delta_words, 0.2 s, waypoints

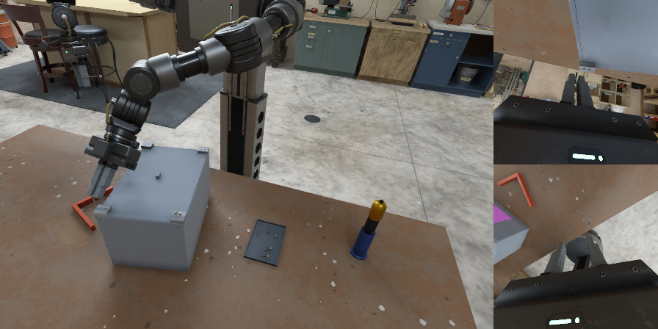R -567 394 1005, 13 97 -20, -73 23 64, 39. L -318 447 488, -29 69 -66, 92 3 -38, 6. Base. Camera 678, 3 58 81, 100 -5 0

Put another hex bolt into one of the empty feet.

L right 5 down 2 near 2 tipaway 0 close 6 B500500500
